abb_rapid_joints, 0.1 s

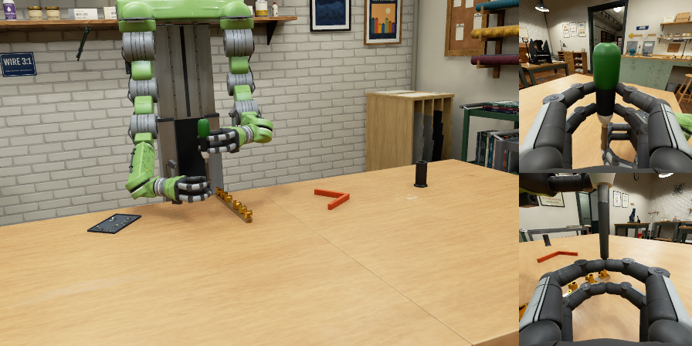R joints 14 0 30 36 124 -78 -4, 616 -98 856, 65 76 0, 76 -65 0, 0, tips 18 -7 130, 18 6 130, -18 6 130, -18 -6 130. L joints -10 -7 46 52 105 -61 18, 611 -98 998, 47 -88 0, -88 -47 0, 22, tips 18 19 145, 18 -19 145, -18 -19 145, -18 19 145. Torso joints 720. Base. Camera 1921 -415 1242, -91 34 -25, 36 93 -5
T_ROB_R: MoveAbsJ [13.7,0.2,30.3,35.9,123.5,-78.0,-3.8], vmax, fine, tool0;
T_ROB_R: g_MoveTo 0.0;
T_ROB_R: Set_thumb [18.5,-7.1,129.7];
T_ROB_R: Set_index [18.4,6.0,130.1];
T_ROB_R: Set_middle [-18.4,5.8,129.7];
T_ROB_R: Set_ring [-18.4,-5.9,129.6];
T_ROB_L: MoveAbsJ [-10.1,-7.1,45.8,52.5,105.1,-60.7,17.9], vmax, fine, tool0;
T_ROB_L: g_MoveTo 21.9;
T_ROB_L: Set_thumb [18.2,19.0,144.9];
T_ROB_L: Set_index [18.4,-18.9,145.2];
T_ROB_L: Set_middle [-18.4,-19.0,145.2];
T_ROB_L: Set_ring [-18.4,18.9,145.4];
Set_torso [719.6];
Set_base [0.0,0.0,0.0];

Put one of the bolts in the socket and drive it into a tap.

T_ROB_R: MoveAbsJ [13.7,0.6,30.3,35.7,123.4,-77.9,-3.8], vmax, fine, tool0;
T_ROB_R: Set_thumb [18.5,-4.0,127.7];
T_ROB_R: Set_index [18.4,-1.3,124.9];
T_ROB_R: Set_middle [-18.4,-1.7,125.6];
T_ROB_R: Set_ring [-18.4,1.6,125.5];
T_ROB_L: MoveAbsJ [-10.1,-7.0,45.6,52.4,105.2,-60.7,17.7], vmax, fine, tool0;
T_ROB_L: g_MoveTo 7.0;
T_ROB_L: Set_thumb [18.0,-11.1,129.8];
T_ROB_L: Set_index [18.4,26.0,115.2];
T_ROB_L: Set_middle [-19.4,25.0,116.2];
T_ROB_L: Set_ring [-19.4,-24.2,119.4];
Set_base [-0.1,-0.1,0.0];
